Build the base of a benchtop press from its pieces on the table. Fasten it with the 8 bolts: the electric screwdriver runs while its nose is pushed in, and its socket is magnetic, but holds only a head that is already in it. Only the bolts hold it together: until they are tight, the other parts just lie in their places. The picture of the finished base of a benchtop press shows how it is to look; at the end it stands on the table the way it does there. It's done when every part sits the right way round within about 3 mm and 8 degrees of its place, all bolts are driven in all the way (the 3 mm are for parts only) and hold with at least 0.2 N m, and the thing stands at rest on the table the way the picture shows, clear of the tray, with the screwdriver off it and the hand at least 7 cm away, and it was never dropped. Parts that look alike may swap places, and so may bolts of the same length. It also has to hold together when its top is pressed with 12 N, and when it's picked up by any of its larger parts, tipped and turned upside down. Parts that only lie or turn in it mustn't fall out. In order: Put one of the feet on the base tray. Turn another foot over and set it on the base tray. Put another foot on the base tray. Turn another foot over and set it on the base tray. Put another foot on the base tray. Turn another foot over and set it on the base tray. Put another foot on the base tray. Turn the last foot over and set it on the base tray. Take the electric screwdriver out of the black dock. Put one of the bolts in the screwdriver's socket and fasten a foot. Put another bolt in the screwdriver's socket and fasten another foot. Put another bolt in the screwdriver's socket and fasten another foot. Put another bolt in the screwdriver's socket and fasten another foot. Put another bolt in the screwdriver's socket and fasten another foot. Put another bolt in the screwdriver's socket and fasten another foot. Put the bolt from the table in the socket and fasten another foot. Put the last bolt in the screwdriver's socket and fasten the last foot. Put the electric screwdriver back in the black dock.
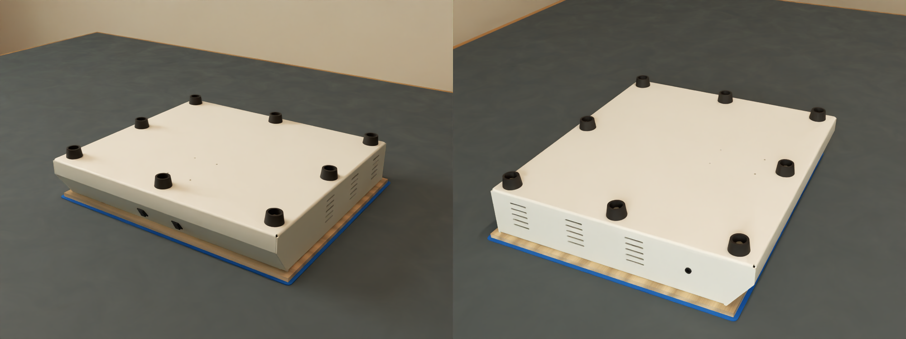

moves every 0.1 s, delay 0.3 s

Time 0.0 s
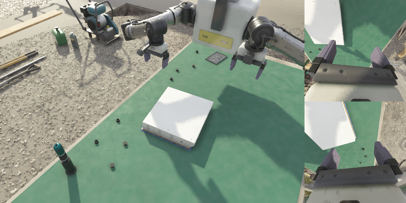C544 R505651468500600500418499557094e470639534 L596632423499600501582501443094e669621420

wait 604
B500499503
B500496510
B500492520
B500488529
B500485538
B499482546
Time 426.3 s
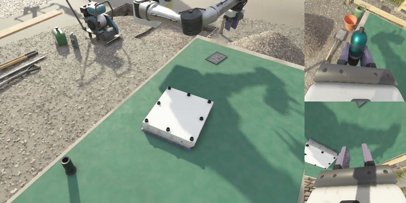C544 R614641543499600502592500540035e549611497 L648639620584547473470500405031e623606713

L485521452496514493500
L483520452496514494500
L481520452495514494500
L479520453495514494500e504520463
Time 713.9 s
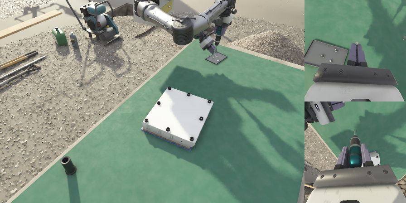C544 R600647541501600500579500439031e537618488 L609694563566551445438496422002e625621634

R511496522500483500500 L499497497497508496500e504510514
R510497522500483500500 L500499498498506497500e503508510
R509496520501485499500e515496513
R507497517500487500500 Le500502502
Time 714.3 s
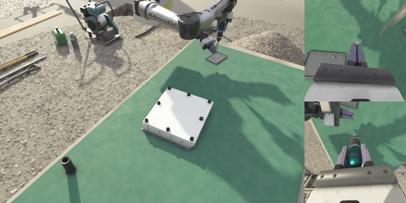C544 R604646551501600501593500463031e545615494 L608693562559543431424499435002e627626642

R505498512500491500500
R504500508500494500500
R502498505
R501499501500499500500
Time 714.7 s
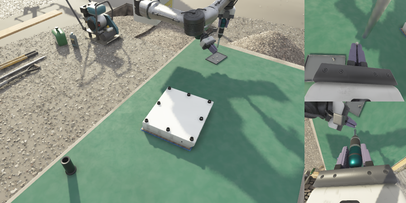C544 R608645559500600501599500484031e552613500 L608692561557541429422499437002e628627645

hold
hold
R500499500
hold
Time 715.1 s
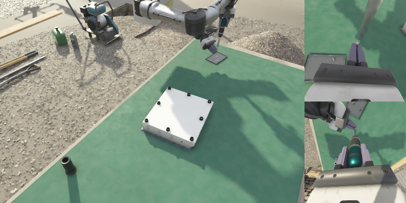C544 R609645561500600501599500488031e554613502 L608692561557541429422499437002e628628645

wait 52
R500503500
R501507500
R501508500
R501506500
R500504500 L500499500
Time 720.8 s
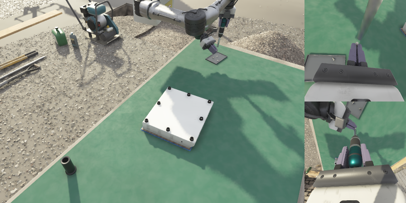C544 R608646561500600501599500488031e554614502 L608692561557541429422499437002e628628645

R500503499
R500502499
R500502500
R500501500
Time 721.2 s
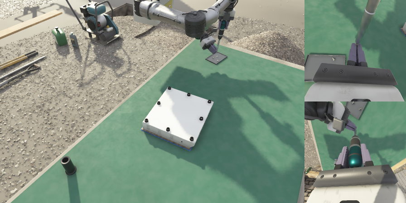C544 R609649561500600501599500488031e554616502 L608692561557541429422499437002e628628645

R500501500
R500502500
hold
R500501500500504500500
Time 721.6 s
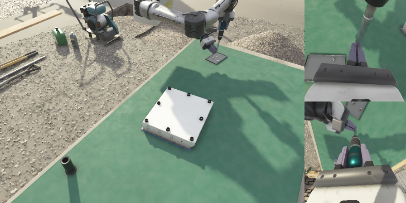C544 R609650561500600501599500488031e554616502 L608692561557541429422499437002e628628645

R500501500500509500500
R500501500500513500500
R500501500500517500500
R500500500500519500500
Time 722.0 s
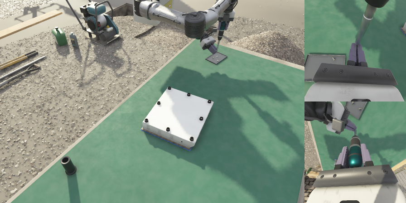C544 R609650561500600501599500486031e554616501 L608692562557541429422499437002e628628645

R500500500500519500500e500497500
R501500500500519500500
R501500500500519501500
R500499501501519501500 L500501500
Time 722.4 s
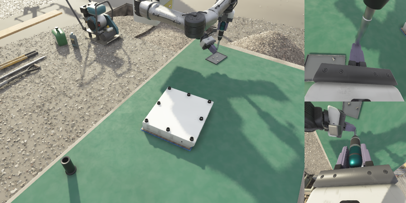C544 R609650561501600501593499463031e554617501 L608692561557541429422499437000e628628645

R500499501501519500500
R500499499500492500500 L500500500
hold
hold
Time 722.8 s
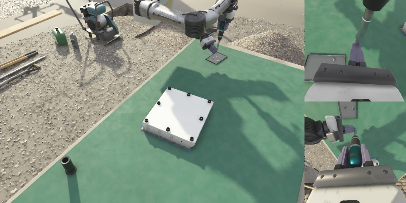C544 R609651561501600500578500437031e554616502 L608692561557541429422499437000e628628645

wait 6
L500500500500500500514
hold
hold
hold
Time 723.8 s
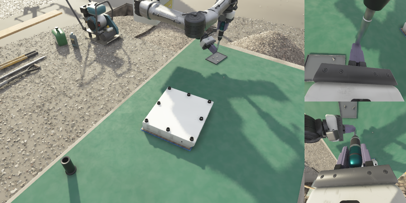C544 R609651561501600500582500443031e554616501 L608692562557541429422499437000e628628645

hold
hold
hold
hold
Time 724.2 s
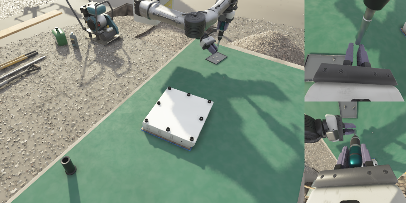C544 R609651561501600500582500443031e554616501 L608692562557541429422499437014e628628645

hold
R501496500
R501491500
R500487500
R500486500
R500487500
R500490500
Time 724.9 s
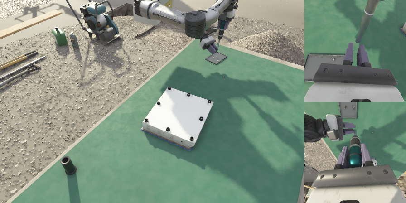C544 R609648561501600500582500443031e554616502 L608692562557541429422499437014e628628645

R500493500
hold
hold
R500499500
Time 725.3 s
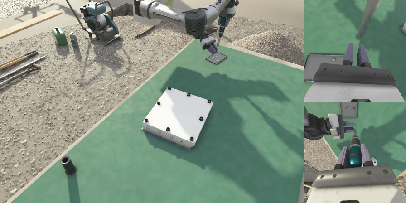C544 R609644561501600500582500443031e554613502 L608692562557541429422499437014e628628645

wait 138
B504499497
B516498487
B532496474
B544494464
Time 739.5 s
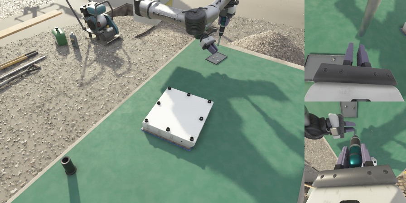C544 R609643561501600500582500443031e554612502 L608692561557541429422499437014e628628645

B548495462
B544497465
B532498474
B515499487
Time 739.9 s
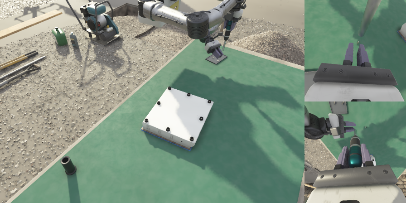C544 R616643544501600500577499436031e555612492 L615692544551540424417499444014e639628629

hold
hold
hold
hold
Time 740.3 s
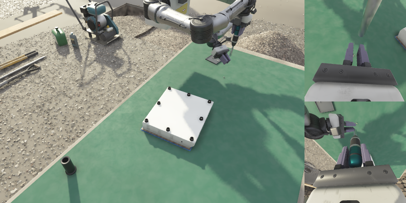C544 R621643530501600500573500431031e557613481 L620692530546540421414499450014e652628611

hold
hold
hold
hold
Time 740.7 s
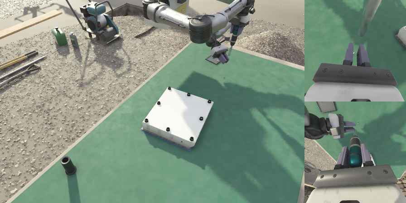C544 R620643531501600500573500431031e557612481 L619692532546541421414499449014e651628611

hold
hold
hold
hold
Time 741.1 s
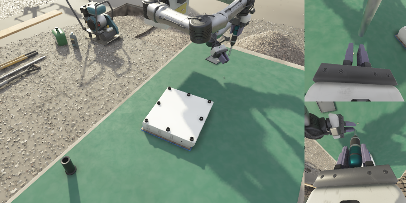C544 R620643531501600500573500431031e557612481 L619692532546541421414499449014e651628611

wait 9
R499499499500501500500 L500501502501498501500
R497499498500504500500 L500502505503496502503
R495499497500506500500 L499503508504493504500
R494500497500508500500 L500504511506490505497
R493500496500510500500 L500506514507487506500
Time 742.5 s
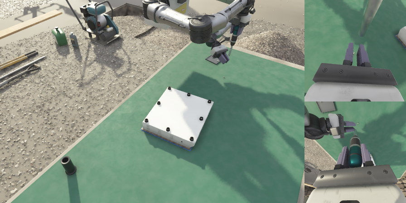C544 R620643531501600500572500431031e557612481 L619692532547541422414499448014e651628611

R492499495500511500500 L499507516508486507493
R490499494500513500500 L498507516507486509500
R490499494500514500500 L498506516507486509500
R490499494500513500500 L499507516507485509500
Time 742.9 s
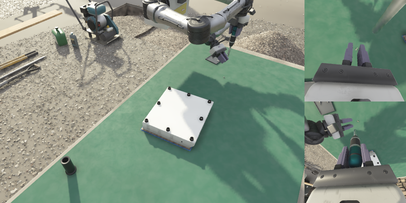C544 R617643530501600500563500423031e554613479 L619694537554551433423498436012e651629611

R490499494500513500500 L499507516506485510500
R490500494500514500500 L498506516505486510500
R490500495500514500500 L498506517504486510500
R490499495500513500500 L498506517504486511500
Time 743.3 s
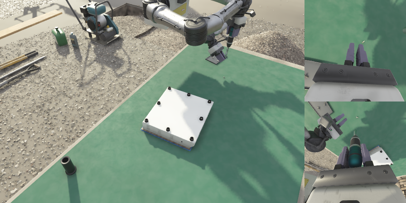C544 R613643527501600500547499412031e550613476 L618697544558565451439496421010e651633612

R490499494500513500500 L497507517504486511500
R490499494500513500500 L497506516503486511500
R489500494500513500500 L497507516503486511500
R489500494500514500500 L497506516503486511500
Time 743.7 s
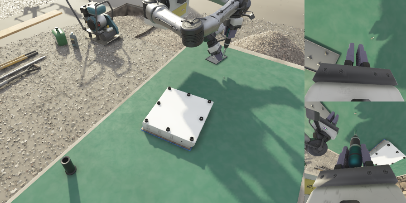C544 R608644525501600500527499404031e546613474 L617700552555577469458493409010e651638616

R490500494500514500500 L496506516503485511500e502507511
R490499494500513500500 L496506515503485511500
R490499494500513500500 L496506515503486512500
R489499494500514500500 L497506516502486512500
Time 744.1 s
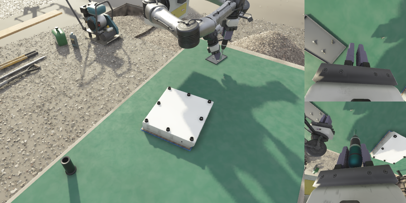C544 R604644522501600499507499400031e541613471 L615703559546587483480492402010e652642621

R489500494501514500500e487496495 L497506516502486511500
R490500494501513500500 L496506515501486511500
R490499494500513500500 L495506514500486512500
R490500494500514501500 L496506515500486512500
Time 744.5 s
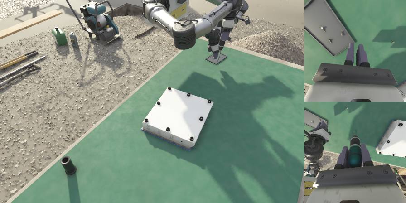C544 R599644519501600499486499401031e536613469 L614705566532594495504494400010e653646628

R490499495500514500500 L496504515499486511500
R490499494500513500500 L496504514498486511500
R490499494500512500500 L496505514498485511500
R492499495500510500500 L496505513497487510500
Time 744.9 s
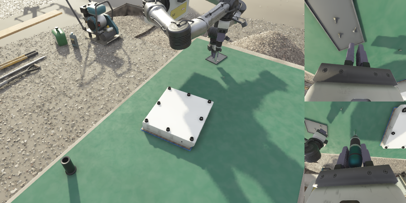C544 R595644516501600499466500406031e531612467 L612708573515599501526497403010e653650637

R494500497500508500500 L497504511497489508500
R496500498500506500500 L498503508498491506500
R497499497500505500500 L499502505498494504500
R498499498 L499501502499497502500
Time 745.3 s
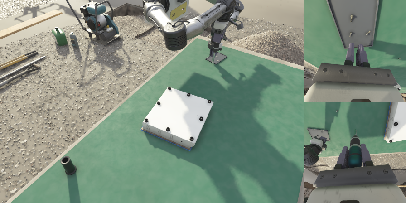C544 R591644514501600499449500414031e526613465 L609710579499600499546499411010e653653648

R499499499500501500500 L500500501500499501500
R500499500 L500500500
hold
hold
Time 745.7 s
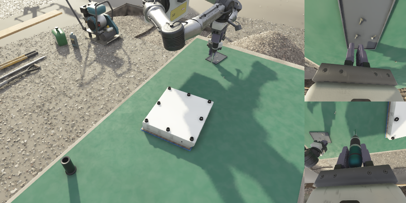C544 R589644513501600499443500418031e524613465 L609711581493600496555500416010e652654654

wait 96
L500500500
L500501501500502500500
L500503501500505500500
L500506501500508500500
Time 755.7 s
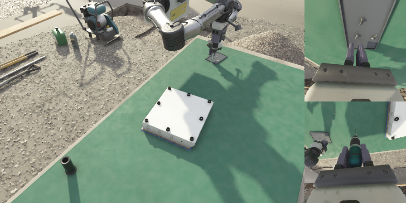C544 R589644513501600499443500418031e524613465 L609711582493600496554501416010e652654654

L499507501500510500500
L499507502500510500500
L500507502500510500500
L500509502500508500500
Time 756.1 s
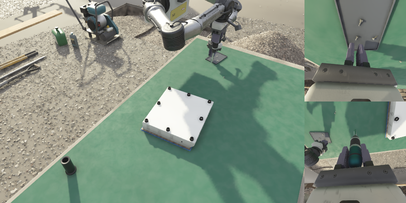C544 R589644513501600499443500418031e524613465 L609713582492600497547501412010e652654654

L500510501500505500500
L500509500
L500507500
L500504500
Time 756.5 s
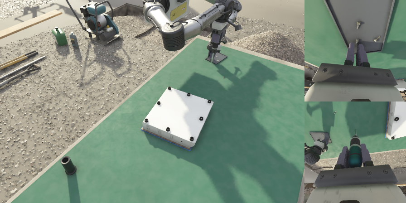C544 R589644513501600499443500418031e524613465 L608716583492600498535501406010e652655654

hold
hold
hold
hold
hold
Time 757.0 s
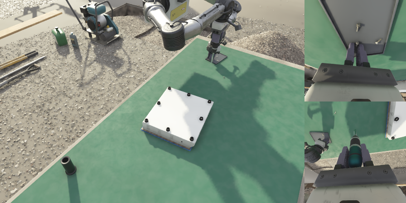C544 R589644513501600499443500418031e524613465 L608718583492600498534501406010e651656654

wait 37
L500502500499500500490
hold
hold
hold
hold
hold
R501499499500499500500 L501497498
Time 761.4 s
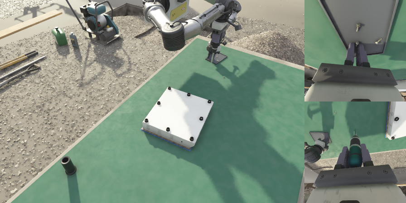C544 R589644513501600499443500418031e524613465 L608718583492600497533500406010e651656654

R502499501500496500500 L500489499
R504499502500493500500 L501483497501502498500
R505499503500491500500 L503485493501506494500
R506499503500489500500 L504489488501509491500
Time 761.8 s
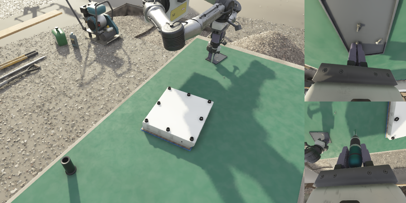C544 R589644513501600499443500418031e524613465 L608718583492600497533500406002e651656654

R508500503499487500500 L504492486502511489500
R509500504500485500500 L505494485502512487500
R509500505500484500500 L505495484501513487500
R509499505500484500500 L505495483500513487500
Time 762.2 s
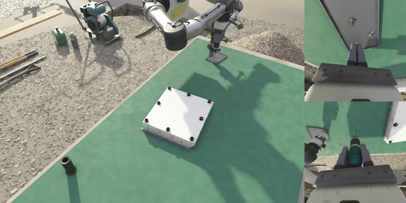C544 R591644514501600499455500411031e527613466 L609712580499600499526499403002e653653649

R509500505500484500500 L505494484498513487500
R509500505500485500500 L505494484497512487500
R509500505500485500500 L505494484497512487500
R509499505500484500500 L505494483496512487500
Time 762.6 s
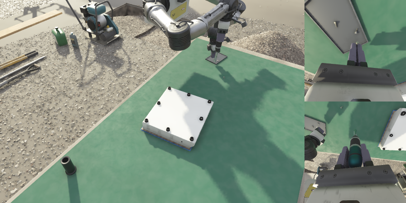C544 R595644517501600499477500403031e531613467 L612709573519598499507498400002e653649637

R509499505500484499500 L504493482495513488500
R509499505500485499500 L503493483496513488500
R509500505500485500500 L504493483495512488500
R509500505500484500500 L504494483495512488500
